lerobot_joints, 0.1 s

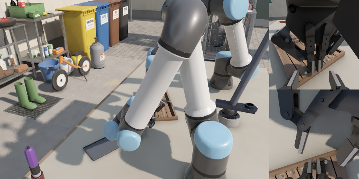R joints 49 29 100 130 90 -47, 359 134 811, 1 1 -100, 99 11 1, 6. L joints -19 16 141 101 36 29, 371 179 811, -19 -92 -34, -98 20 0, 54. Camera 72 1046 1454, 34 -82 -47, -93 -38 -2
{"right_j1.pos": 49.2, "right_j2.pos": 28.9, "right_j3.pos": 100.0, "right_j4.pos": 130.0, "right_j5.pos": 89.8, "right_j6.pos": -46.8, "right_grip.pos": 7, "left_j1.pos": -19.1, "left_j2.pos": 15.7, "left_j3.pos": 140.5, "left_j4.pos": 101.3, "left_j5.pos": 36.1, "left_j6.pos": 29.4, "left_grip.pos": 64}

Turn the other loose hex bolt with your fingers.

{"right_j1.pos": 49.1, "right_j2.pos": 30.4, "right_j3.pos": 101.0, "right_j4.pos": 131.9, "right_j5.pos": 89.7, "right_j6.pos": -47.0, "right_grip.pos": 0, "left_j1.pos": -19.1, "left_j2.pos": 15.7, "left_j3.pos": 140.5, "left_j4.pos": 101.3, "left_j5.pos": 36.2, "left_j6.pos": 29.4, "left_grip.pos": 64}
